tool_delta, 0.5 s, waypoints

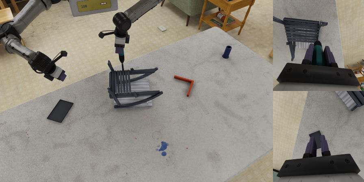R -413 805 773, 20 92 34, 86 0 -51, 16. L -112 762 937, -17 99 2, 0 -1 100, 30. Base. Camera 1064, -2 77 64, 100 2 0

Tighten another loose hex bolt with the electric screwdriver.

R500500501 L499499507501500500470 B500500500
